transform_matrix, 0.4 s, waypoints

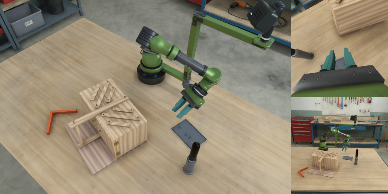R 233 330 905, 63 -29 -72, -42 -91 0, 30. Camera 813 622 1745, -50 -41 -76, -63 77 0
matrix: 0.654 -0.422 0.628 0.233 -0.304 -0.907 -0.293 0.330 0.693 0.001 -0.721 0.905; gripper: 0.030

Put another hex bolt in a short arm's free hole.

matrix: 0.440 -0.236 0.866 0.188 -0.106 -0.972 -0.211 0.394 0.892 0.001 -0.453 0.803
